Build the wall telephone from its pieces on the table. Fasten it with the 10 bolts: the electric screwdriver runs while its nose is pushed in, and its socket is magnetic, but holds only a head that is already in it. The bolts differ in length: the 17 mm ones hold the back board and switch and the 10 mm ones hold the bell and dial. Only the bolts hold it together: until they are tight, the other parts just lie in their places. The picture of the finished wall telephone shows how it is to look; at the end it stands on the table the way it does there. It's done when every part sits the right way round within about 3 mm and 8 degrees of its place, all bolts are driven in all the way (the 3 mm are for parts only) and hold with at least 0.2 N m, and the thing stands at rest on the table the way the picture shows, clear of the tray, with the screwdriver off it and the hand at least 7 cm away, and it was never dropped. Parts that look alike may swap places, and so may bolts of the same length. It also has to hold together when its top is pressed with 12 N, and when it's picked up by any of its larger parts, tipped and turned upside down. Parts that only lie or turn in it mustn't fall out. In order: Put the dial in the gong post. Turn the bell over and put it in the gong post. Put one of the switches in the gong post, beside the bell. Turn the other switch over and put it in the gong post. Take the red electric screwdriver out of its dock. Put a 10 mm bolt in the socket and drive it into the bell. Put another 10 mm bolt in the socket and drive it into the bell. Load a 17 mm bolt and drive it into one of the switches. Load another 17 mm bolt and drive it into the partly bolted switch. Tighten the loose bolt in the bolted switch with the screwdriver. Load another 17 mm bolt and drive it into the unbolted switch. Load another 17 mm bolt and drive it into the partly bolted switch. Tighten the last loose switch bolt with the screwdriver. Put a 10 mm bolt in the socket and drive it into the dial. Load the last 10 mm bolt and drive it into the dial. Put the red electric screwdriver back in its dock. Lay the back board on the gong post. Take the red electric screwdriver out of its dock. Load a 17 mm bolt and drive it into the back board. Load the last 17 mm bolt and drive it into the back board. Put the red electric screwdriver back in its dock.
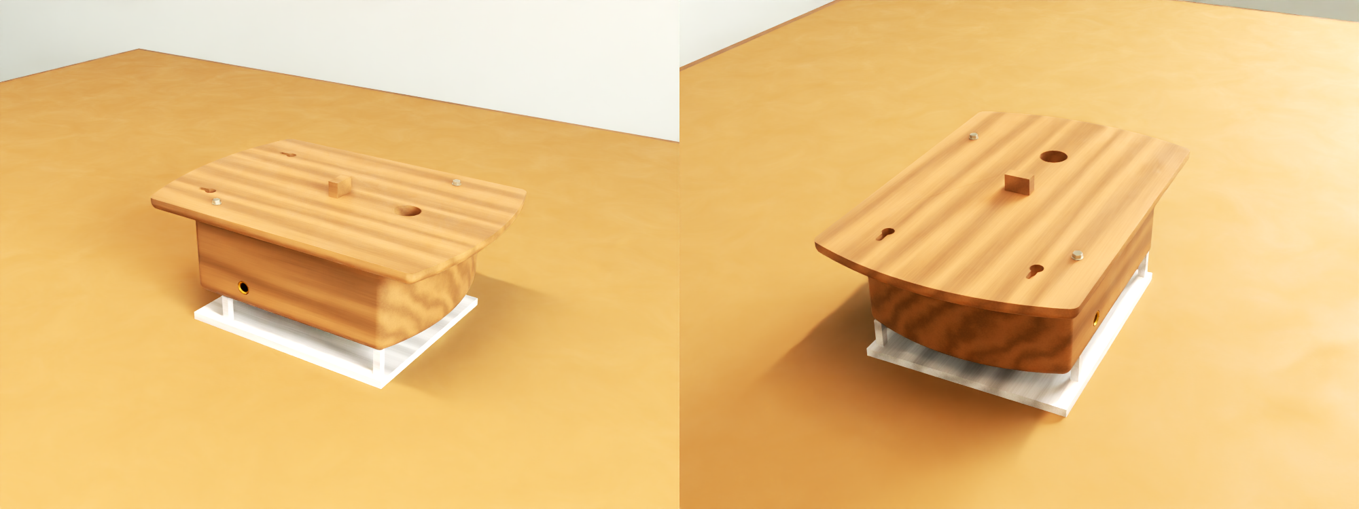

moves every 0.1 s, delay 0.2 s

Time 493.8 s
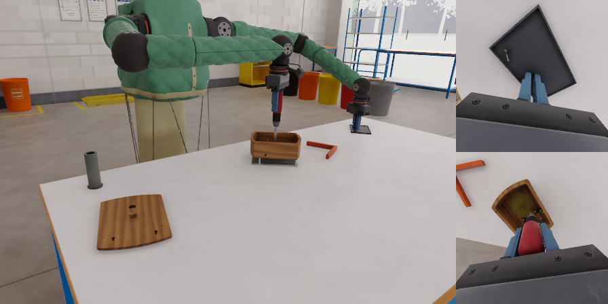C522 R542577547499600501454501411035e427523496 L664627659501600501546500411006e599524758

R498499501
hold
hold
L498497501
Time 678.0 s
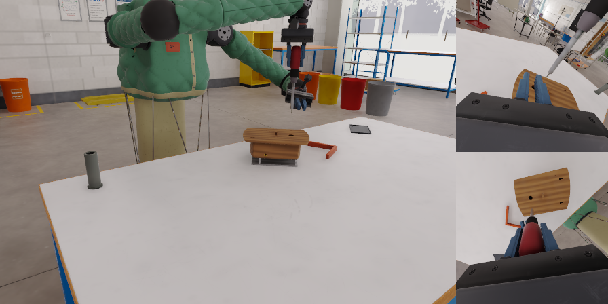C522 R559539562501600500400501509035e447501505 L573579570493520402402479503012e585578748

R502526513 L541488525515492514500
R500519507 L540489525516492512500
R498514503 L540489526518491510500
R498508501 L539491526519490508500
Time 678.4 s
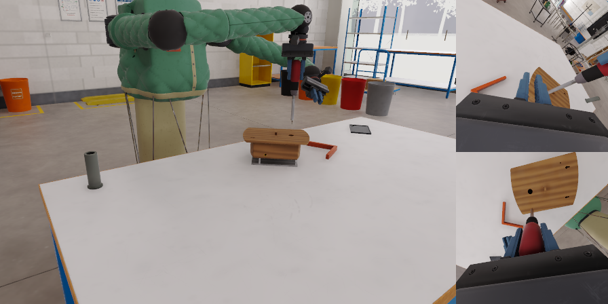C522 R561553569501600500400501509035e451508507 L592574581497539408411457485012e595548757

R498504501 L539492527520489507500
L538493528520488506500
L538492528519486506500
L536494527517485506500
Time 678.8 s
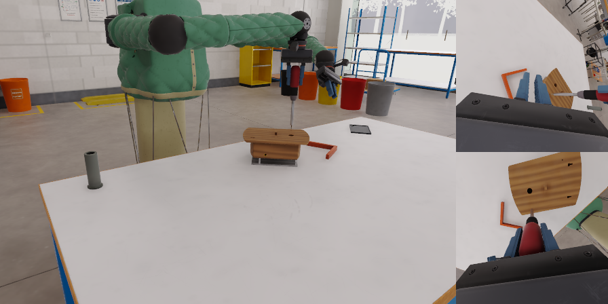C522 R561557569501600500400501509035e451511507 L610571592504563423422454458012e599519760

R499497500 L535494528517484506500
L534496528514482507500
L532496527510480508500
L530497527507479508500
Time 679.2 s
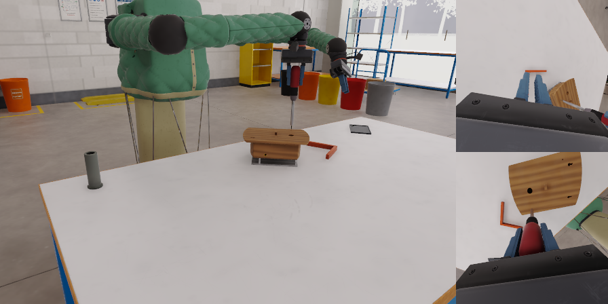C522 R561557569501600500400501509035e451511507 L626569604512581443439460431012e599511760

L528497526506480508500
L527498526505479508500
L525500525504479508500
L523501525504480508500
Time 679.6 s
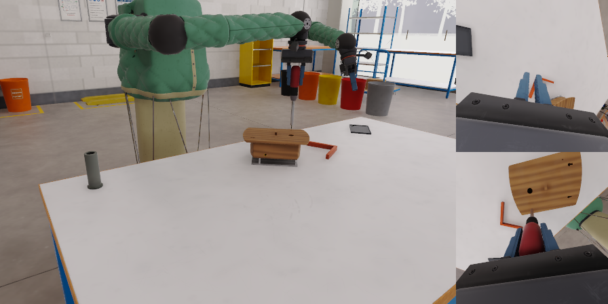C522 R561557569501600500400501509035e451511507 L640569615516588456469462413012e598502761

L521503524504481507500
L520503525504480507500
L517505524503481506500
L516507523503482506500
